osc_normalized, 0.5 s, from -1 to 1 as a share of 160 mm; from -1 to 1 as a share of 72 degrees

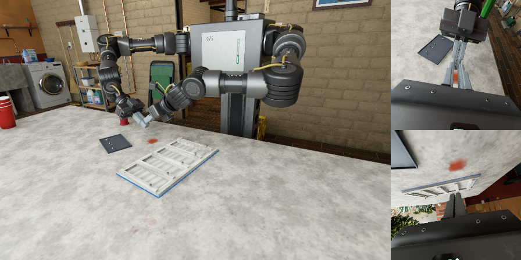R 500 -156 81, 0 82 -57, -100 0 0, 2. L 501 -128 110, 0 -83 -56, -100 0 0, 11. Base. Camera 1031 457 388, -75 -52 -40, -56 83 -3

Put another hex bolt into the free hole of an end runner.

[0.000, 0.000, 0.000, 0.000, 0.000, 0.000, 0.99, -0.004, -0.043, -0.042, 0.001, 0.001, -0.007, 0.80, 0.000, 0.000, 0.000]
